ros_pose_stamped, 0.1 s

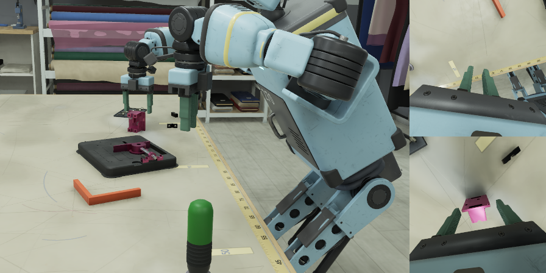R 488 -415 80, -2 -1 -100, -88 48 1, 81. L 409 339 222, 0 -1 -100, -52 -85 1, 22. Base. Camera 554 1347 488, -17 -95 -28, -99 17 4
right_pose: {position: {x: 0.4876, y: -0.4154, z: 0.0799}, orientation: {x: 0.511, y: -0.860, z: 0.001, w: 0.011}}
right_gripper: {position: 0.0812}
left_pose: {position: {x: 0.4094, y: 0.3390, z: 0.2223}, orientation: {x: 0.963, y: -0.270, z: 0.001, w: 0.003}}
left_gripper: {position: 0.0218}
base: {forward: 0.0000, left: 0.0000, turn_left: 0.000}

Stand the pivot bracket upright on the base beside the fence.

right_pose: {position: {x: 0.4886, y: -0.4159, z: 0.0764}, orientation: {x: 0.511, y: -0.860, z: 0.001, w: 0.010}}
